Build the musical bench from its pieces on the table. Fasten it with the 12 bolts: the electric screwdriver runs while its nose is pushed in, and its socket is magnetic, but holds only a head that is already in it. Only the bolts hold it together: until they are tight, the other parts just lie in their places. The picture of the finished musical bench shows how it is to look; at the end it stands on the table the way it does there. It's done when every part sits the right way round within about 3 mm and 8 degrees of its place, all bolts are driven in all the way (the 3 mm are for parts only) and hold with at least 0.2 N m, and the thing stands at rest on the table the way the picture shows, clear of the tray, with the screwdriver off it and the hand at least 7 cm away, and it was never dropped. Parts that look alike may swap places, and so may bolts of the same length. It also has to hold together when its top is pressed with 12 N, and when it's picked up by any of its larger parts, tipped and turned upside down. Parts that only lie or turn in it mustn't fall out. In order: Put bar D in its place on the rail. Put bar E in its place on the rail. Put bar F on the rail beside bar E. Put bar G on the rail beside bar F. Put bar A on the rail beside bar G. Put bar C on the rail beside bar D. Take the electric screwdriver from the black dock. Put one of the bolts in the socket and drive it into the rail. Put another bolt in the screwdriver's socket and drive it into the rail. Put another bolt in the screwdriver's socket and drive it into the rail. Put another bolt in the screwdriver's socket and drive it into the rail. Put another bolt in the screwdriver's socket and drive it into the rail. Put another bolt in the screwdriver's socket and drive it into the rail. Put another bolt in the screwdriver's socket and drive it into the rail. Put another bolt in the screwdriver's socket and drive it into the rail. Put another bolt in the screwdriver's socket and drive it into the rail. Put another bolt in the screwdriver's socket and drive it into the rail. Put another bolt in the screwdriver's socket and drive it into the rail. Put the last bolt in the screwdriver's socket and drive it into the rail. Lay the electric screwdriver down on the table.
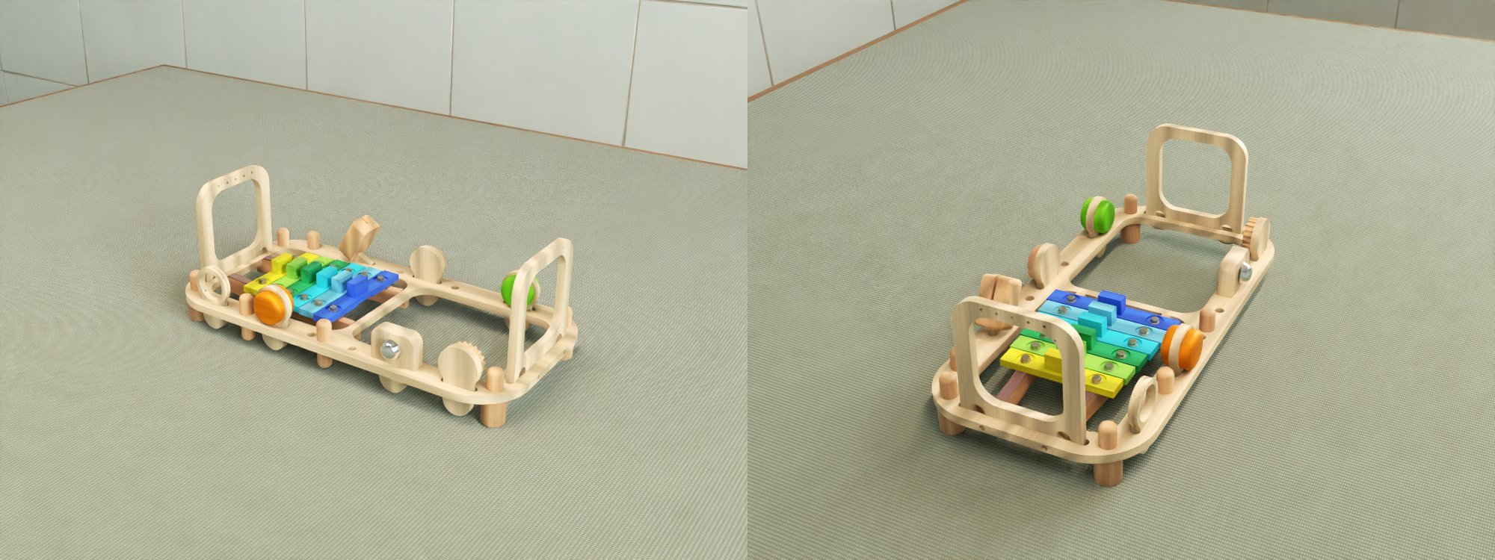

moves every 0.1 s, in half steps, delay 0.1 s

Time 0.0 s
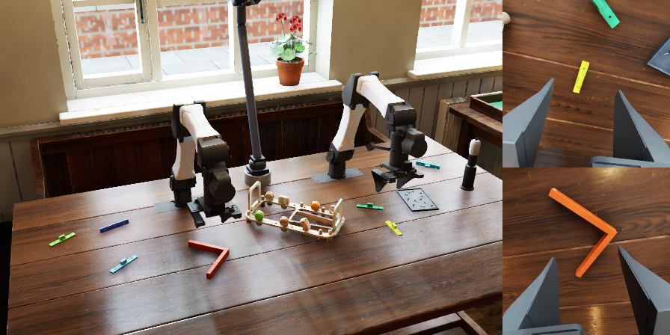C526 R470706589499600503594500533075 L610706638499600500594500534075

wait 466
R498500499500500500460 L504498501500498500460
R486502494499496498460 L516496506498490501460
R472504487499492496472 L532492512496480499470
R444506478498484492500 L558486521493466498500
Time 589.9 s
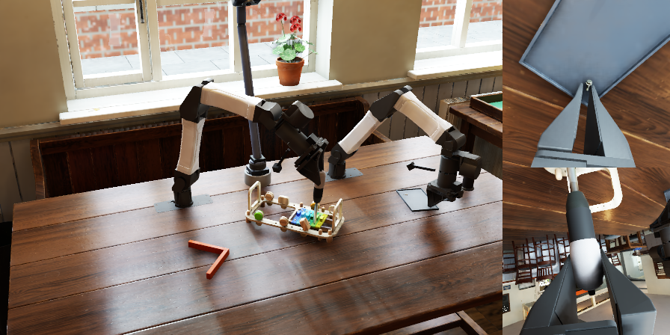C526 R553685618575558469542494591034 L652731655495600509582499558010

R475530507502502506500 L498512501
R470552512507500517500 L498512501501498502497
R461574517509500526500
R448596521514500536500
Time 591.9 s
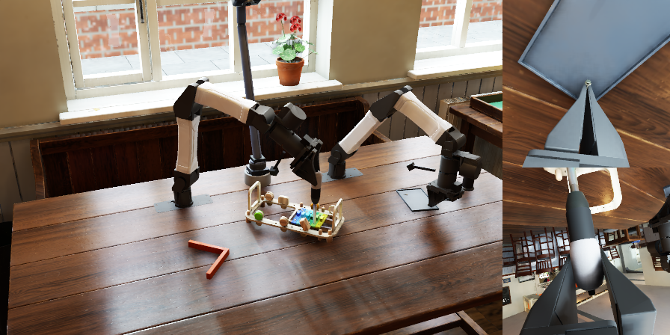C526 R551687619577555468542495591034 L652731655496600509581498558002

hold
R423632528
hold
R423632530
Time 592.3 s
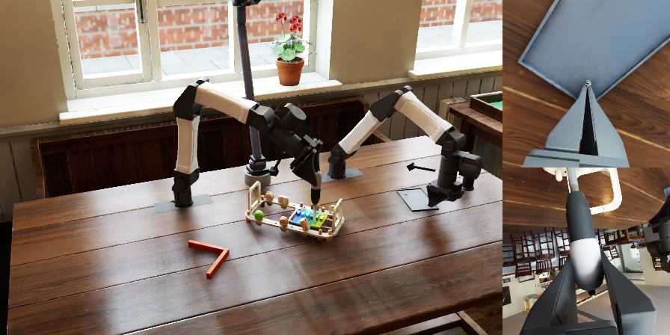C526 R551687619577555468542495591034 L652731655496600509581498558002

hold
hold
hold
R423632530
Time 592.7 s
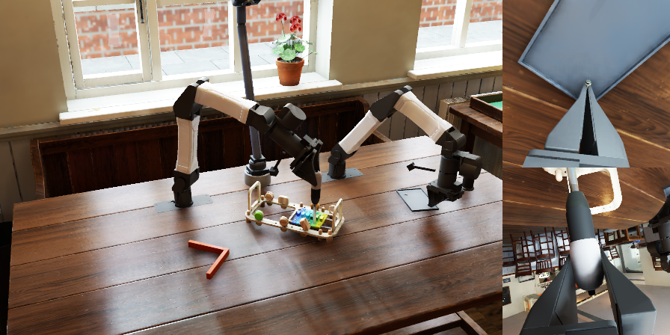C526 R551687619577555468542495591034 L652731655496600509581498558002

hold
hold
hold
R423632530
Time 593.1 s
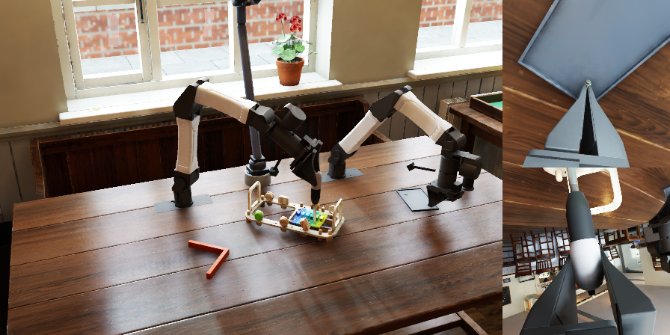C526 R551687619577555468542495591034 L652731655496600509581498558002

hold
R423632528
hold
hold
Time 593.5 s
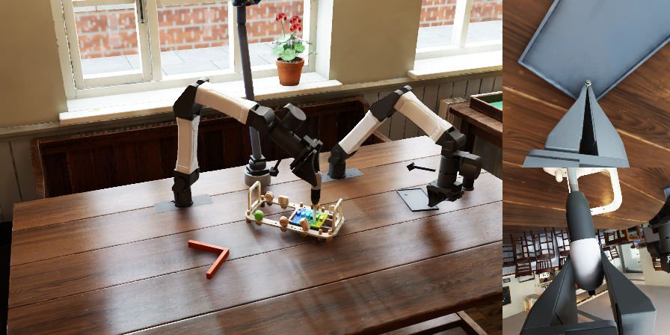C526 R551687619577555468542495591034 L652731655496600509581498558002

R423632530523504554500
hold
hold
hold
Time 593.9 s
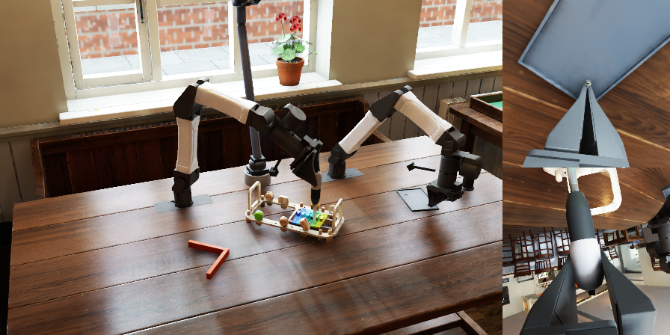C526 R551687619577555468542495591034 L651731655495600509582499558002

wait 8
R423630528
R426622527520504550500 L496504499501500502500
R434612523519504547500 L495494497498500501500
R442596516517504539500 L498492499
R456578512513502532500
R467560507511502524500
R478542502507502517500
R485524498507502510500
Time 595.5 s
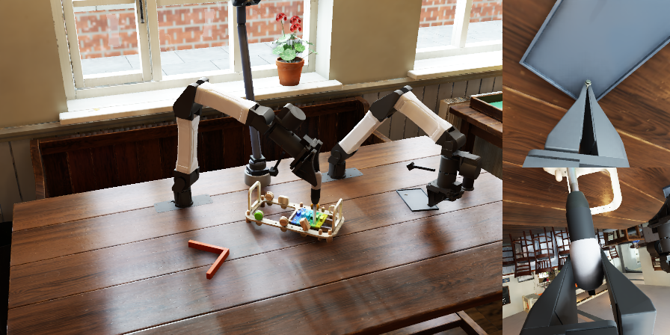C526 R551686619577555468542494591034 L651731655495599509581499558002

R490510494505502503500 L499492498
R486506487507502496500
R480504481511504487500
R473502476514504482500
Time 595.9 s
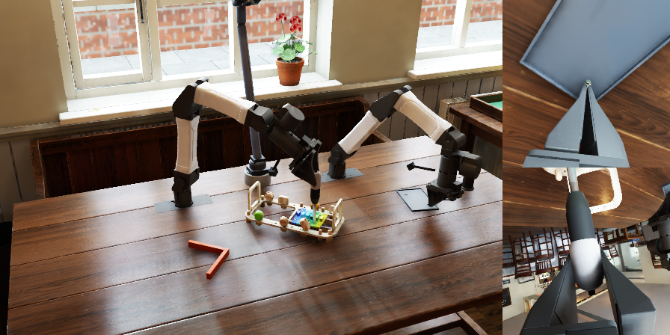C526 R550686617579553470542489590034 L651731655495600509581499558002

R468502476515504479500
R466502474514502477500
R465504472514502475500
R463504473514502475500
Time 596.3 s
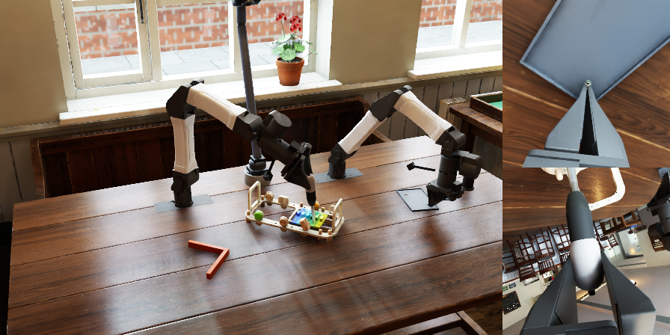C526 R545686614585546473540477589034 L651731655495600509581499558002

R466504474512500476500
R466506474511500474500
R466504474511500474500
R469496478507500473500
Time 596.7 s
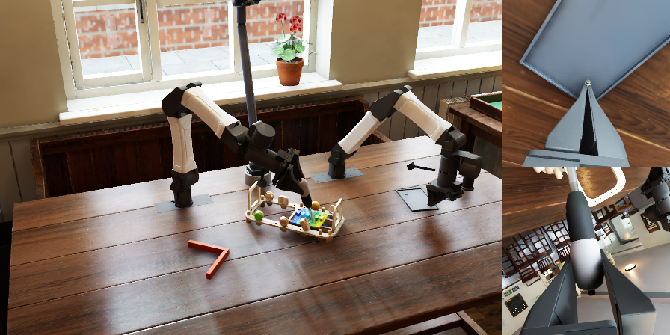C526 R539688610592534479534462586034 L651731655495600509581499558002

R476484480504498476500
R483468484498498478500
R492452486493498481500 L498494499
R497444490 L489482499499496502500
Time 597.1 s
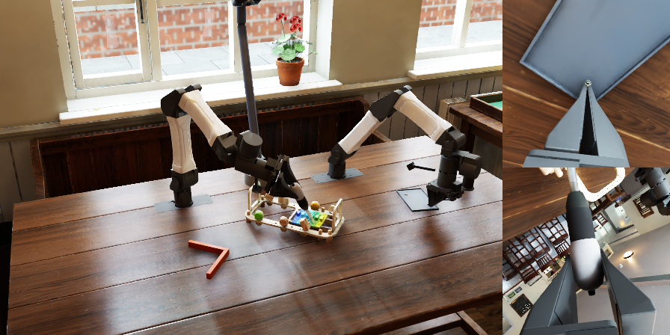C526 R536689608594527481530455584034 L651731655495600509581499558002

R500440494488498487500 L475466501498488507500
R508426498 L450454499500474515500
R516406500489500484500 L427450499500462521500
R533382505491502482500 L404456498502450529500
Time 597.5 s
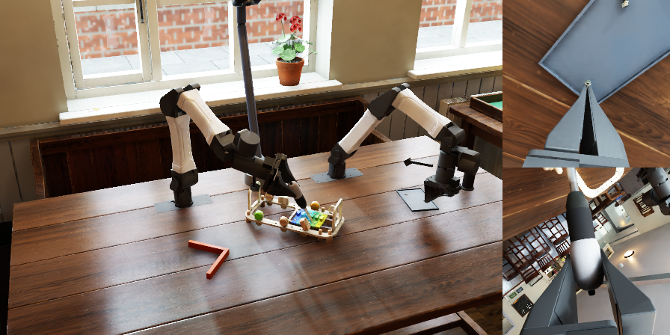C526 R535685608594527481530454584034 L644725655487599507573505568002

R551368521494504479500 L389468498503440532500
R573368540499506473500 L384478495506434538500
R588376556502508470500 L387484496509432539500
R592400570507508467500 L392484493513434540500
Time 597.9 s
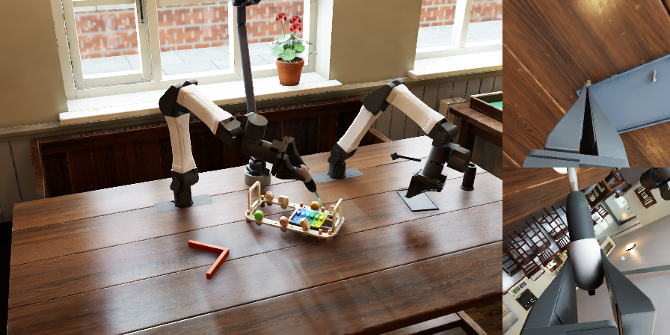C526 R545672614595522477531450580034 L625721654465594500541515590002

R592422578509508464500 L395480494518434541500
R589444581513506463500 L402476492522436542500
R583454583512506461500 L409472492524436543500
R571468576511504464500 L415470493527438544500
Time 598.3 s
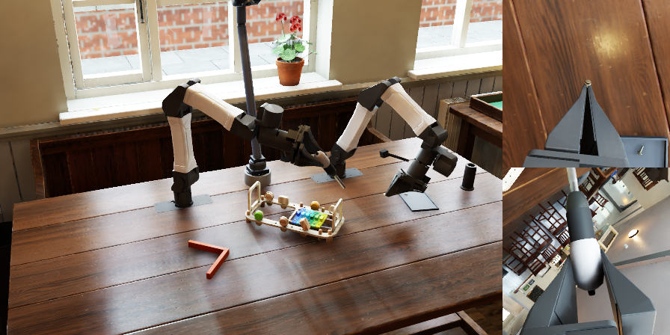C526 R559669627595514474529438573034 L609718652445583492500509600002

R557474563507504467500 L420470495529442544500
R541472543505502472500 L428468493530448540500
R527462524 L436468493527456536500
R517452510 L448468492520470528500
